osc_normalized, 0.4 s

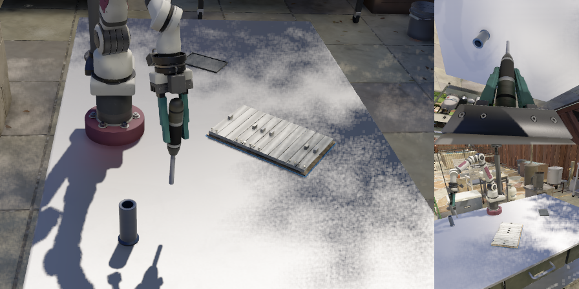R 146 -416 254, 9 -28 -96, 95 32 -1, 31. Camera 69 -1439 925, 13 82 -56, 99 -12 7

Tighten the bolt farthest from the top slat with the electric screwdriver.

[0.510, 0.269, -0.047, 0.034, 0.023, 0.347, 1.00]
